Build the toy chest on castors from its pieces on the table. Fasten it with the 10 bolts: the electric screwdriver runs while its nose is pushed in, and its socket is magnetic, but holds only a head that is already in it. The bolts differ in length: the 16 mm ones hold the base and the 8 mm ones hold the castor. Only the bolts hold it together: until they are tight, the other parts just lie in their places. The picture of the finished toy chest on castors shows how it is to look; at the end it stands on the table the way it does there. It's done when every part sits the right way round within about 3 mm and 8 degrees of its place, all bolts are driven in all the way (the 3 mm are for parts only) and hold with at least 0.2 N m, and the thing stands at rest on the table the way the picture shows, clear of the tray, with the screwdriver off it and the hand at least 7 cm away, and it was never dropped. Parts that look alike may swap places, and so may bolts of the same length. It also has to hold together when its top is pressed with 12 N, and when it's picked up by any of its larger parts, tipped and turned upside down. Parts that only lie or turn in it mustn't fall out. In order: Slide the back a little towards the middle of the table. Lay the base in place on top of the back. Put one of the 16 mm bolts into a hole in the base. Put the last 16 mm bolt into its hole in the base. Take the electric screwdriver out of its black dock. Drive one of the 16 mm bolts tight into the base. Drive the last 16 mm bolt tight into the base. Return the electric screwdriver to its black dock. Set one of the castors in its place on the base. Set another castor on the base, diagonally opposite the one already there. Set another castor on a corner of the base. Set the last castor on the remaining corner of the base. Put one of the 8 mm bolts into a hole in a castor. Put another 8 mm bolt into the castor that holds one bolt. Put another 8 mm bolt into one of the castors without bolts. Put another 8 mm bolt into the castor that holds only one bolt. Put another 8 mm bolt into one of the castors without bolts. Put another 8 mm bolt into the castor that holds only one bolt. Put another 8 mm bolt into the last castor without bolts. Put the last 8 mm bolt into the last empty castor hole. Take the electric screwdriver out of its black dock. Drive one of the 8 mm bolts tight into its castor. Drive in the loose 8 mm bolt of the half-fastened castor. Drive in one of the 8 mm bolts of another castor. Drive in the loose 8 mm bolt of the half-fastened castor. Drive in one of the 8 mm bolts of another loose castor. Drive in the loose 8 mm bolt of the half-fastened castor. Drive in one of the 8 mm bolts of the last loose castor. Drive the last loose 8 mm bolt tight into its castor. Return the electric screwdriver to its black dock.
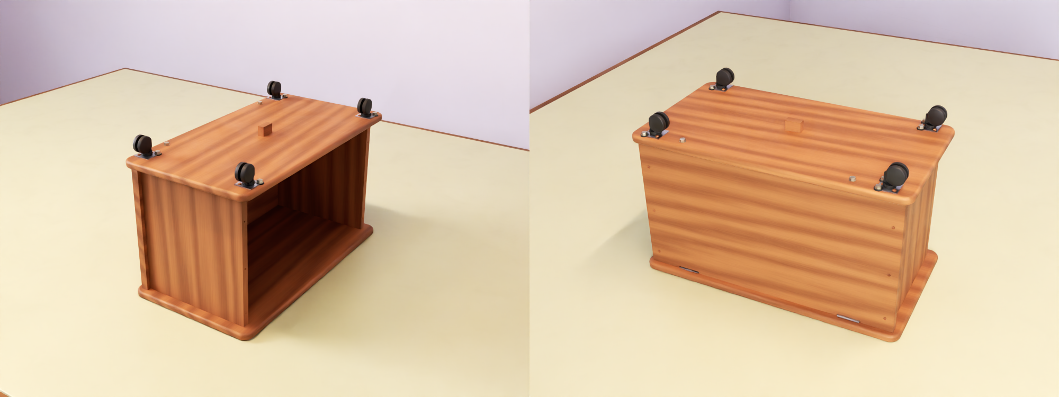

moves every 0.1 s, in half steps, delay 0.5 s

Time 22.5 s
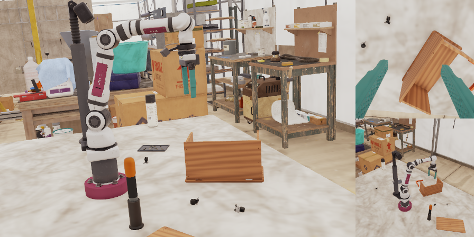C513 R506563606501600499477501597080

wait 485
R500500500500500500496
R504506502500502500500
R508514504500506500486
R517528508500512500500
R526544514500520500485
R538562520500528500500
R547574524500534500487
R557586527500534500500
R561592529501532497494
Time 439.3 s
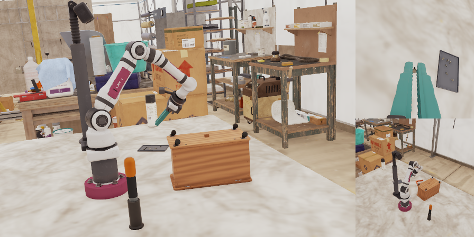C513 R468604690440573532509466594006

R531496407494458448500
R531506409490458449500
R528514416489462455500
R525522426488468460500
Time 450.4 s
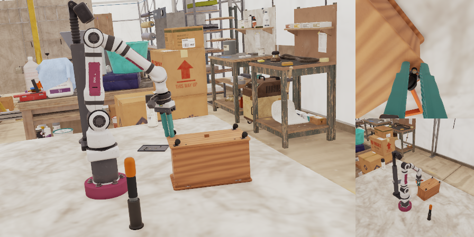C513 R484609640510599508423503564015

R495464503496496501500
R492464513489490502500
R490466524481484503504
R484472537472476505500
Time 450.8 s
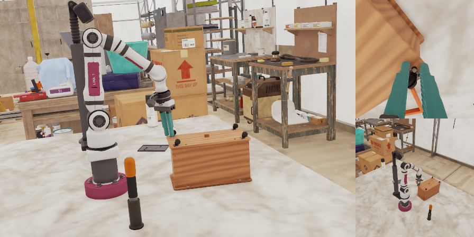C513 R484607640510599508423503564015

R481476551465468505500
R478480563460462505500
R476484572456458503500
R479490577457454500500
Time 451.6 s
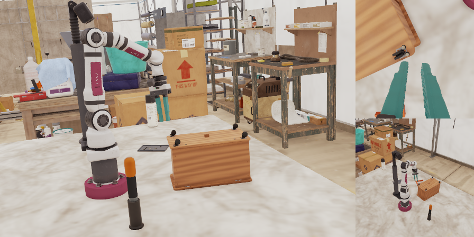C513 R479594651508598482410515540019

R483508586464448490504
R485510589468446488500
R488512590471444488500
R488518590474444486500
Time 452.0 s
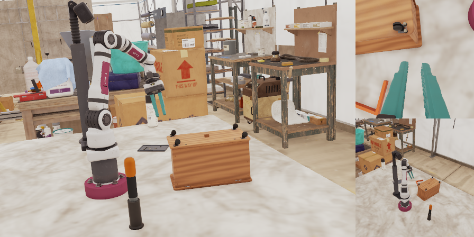C513 R475592664518589459403523508019

R488522590476442485500
R488526590477440484500
R488530585478438486500
R487538584481438486500
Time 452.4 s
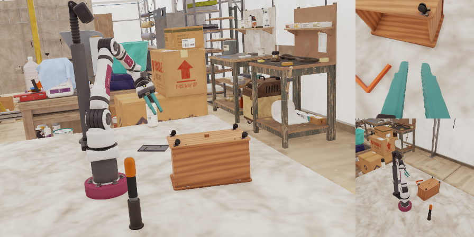C513 R472592684545572447412527461019

R487544581484438487503
R488550578485436488500
R487556574486436490500
R488562568489434491500
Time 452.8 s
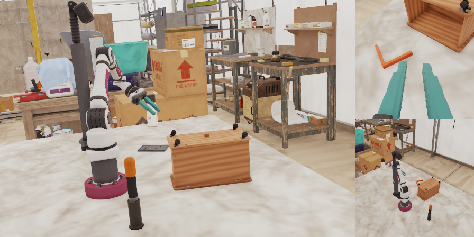C513 R470596703571556458437524426023

R486568562490434492496
R485576556489434495500
R483582550491434497500
R485588542492436498500
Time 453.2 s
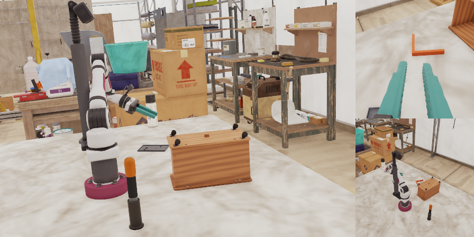C513 R467604720589544486477517404023

R485590532490440499500
R488588522491446501500
R488580515492454503500
R491568508495464503500
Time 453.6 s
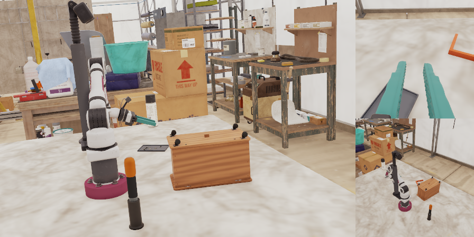C513 R465617733589538524522510403022

R493554504497474502500
R498536501497484502500
R500520500498492501500
hold
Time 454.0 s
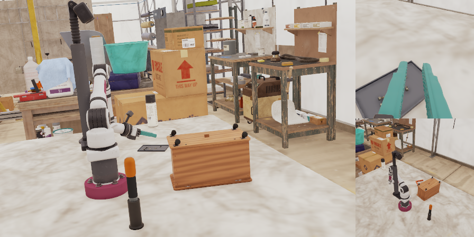C513 R461634741573539556559503420022

hold
hold
hold
R500502500
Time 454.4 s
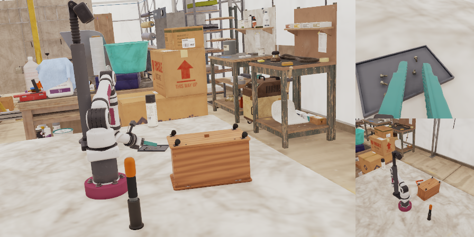C513 R460646743561541568574502432022

hold
hold
hold
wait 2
R500500500500500500503
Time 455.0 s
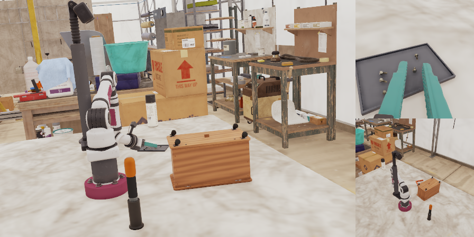C513 R460647743560542568574502433022

R503500501
R504502502500502500490
R505506504500504500500
R505508504500504500489
R506510506500504500500
R506510506500504500500
R505508504
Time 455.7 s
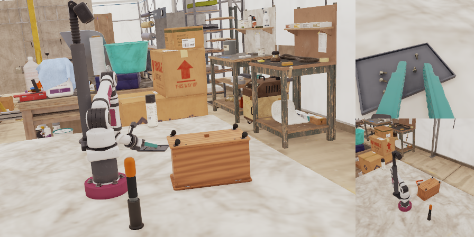C513 R460647743560542568574502433025

R504506502
hold
R501502502
hold
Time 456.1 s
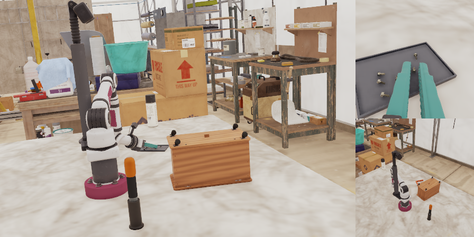C513 R461648744562542567573502431011

hold
hold
hold
hold
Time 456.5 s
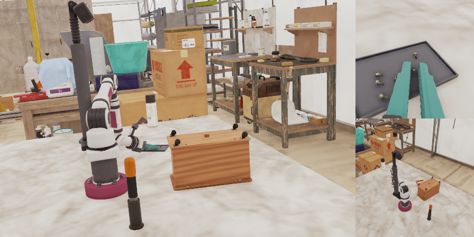C513 R462650744563542566572502431011

R500502500498500501503
hold
hold
R500502500500500500486
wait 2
R500502500
hold
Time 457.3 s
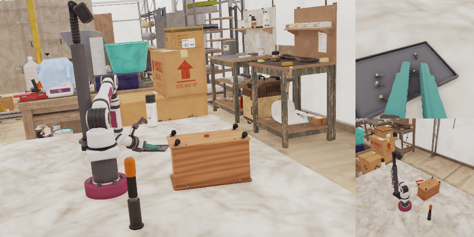C513 R462650745562542566572502430014

hold
hold
hold
hold
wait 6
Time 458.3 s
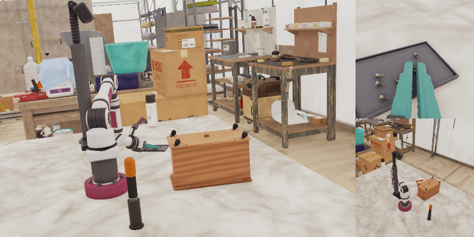C513 R462650745563542566572502430006

hold
hold
hold
hold
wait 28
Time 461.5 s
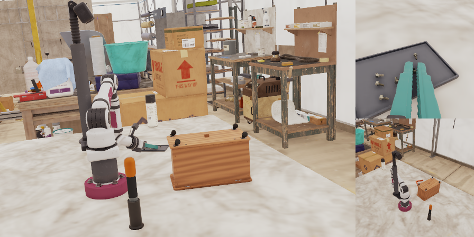C513 R462650745563542566572502430006

R500498500
R502490499
R505478497501504502500
R507470493504510502500
R514458486511518502500
R525446476517526503500
R535438467522538504500
R544434461528546505500
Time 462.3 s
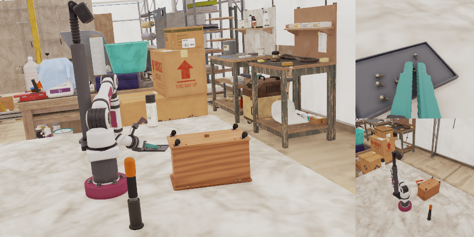C513 R462649745562542566572502430006

R548432456532552508500
R550434452534556508500
R547440449535558505500
R548446446535556505500
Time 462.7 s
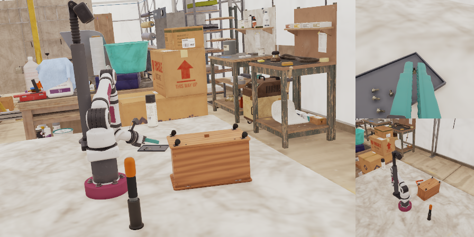C513 R465640741569539561563509423006

R547450444537556504500
R548452446538556503500
R546456447537556501500
R547456444537554501500
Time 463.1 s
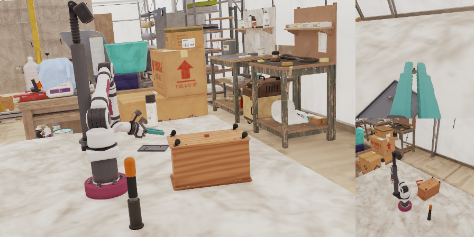C513 R473628734582534546538527411006

R545460445538554503500
R545462445537554501500
R544464447537554501500
R544468447538554499500
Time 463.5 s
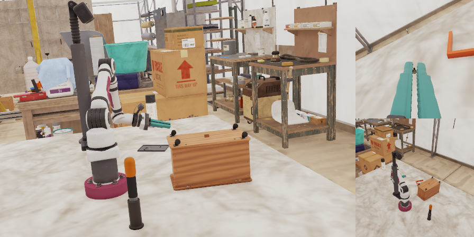C513 R485616721595529515497554416006

R542472448538554499500
R542476448538552499500
R540478449539552498500
R539482450538552496500
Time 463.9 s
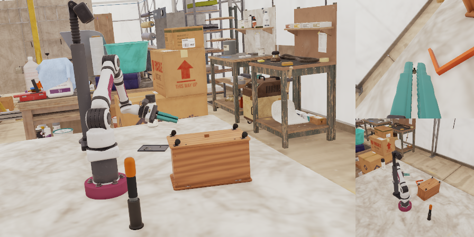C513 R494608710594531487467573440006

R540484452538552496500
R541486453538552496500
R539488454538552496500
R538492455537552494500
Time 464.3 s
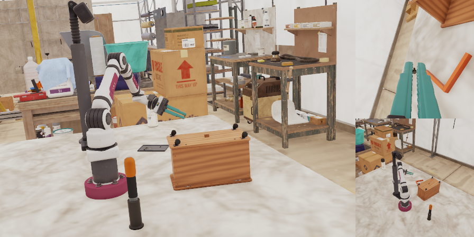C513 R503602699584539462451584478006

R540494456537550494500
R543496457537550494500
R541496458537550494500
R540496459539550493500
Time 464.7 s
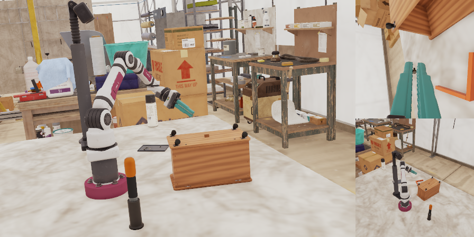C513 R511598688567551445453585522006

R539496457539550493500
R540498456540550495500
R543500457540550495500
R545500460539550493500
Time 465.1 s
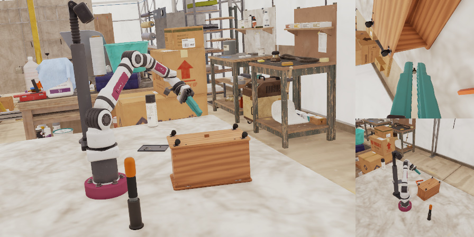C513 R520597679547565440471575559006

R545502460539550493500
R547504459540548492500
R547504459540546492500
R545504463539544493500
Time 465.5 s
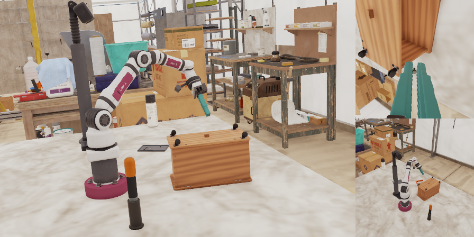C513 R528597670528580447500556583006

R540510470534538494500
R535516477528530495500
R526518485519522497500
R518516490512514497500
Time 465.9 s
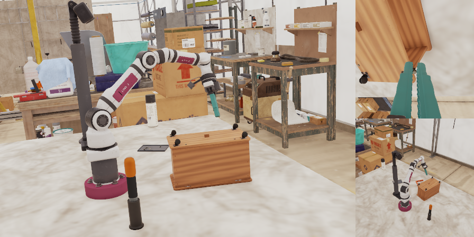C513 R537597662515592464534530589006

R508514494
R503510498502502499500
R502506499
R500502500
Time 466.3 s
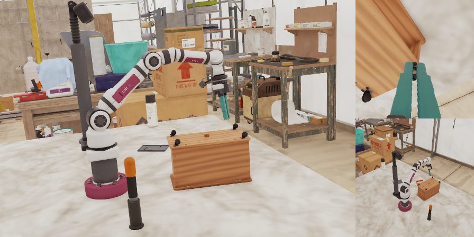C513 R545600655511598484559507581006

hold
hold
hold
hold
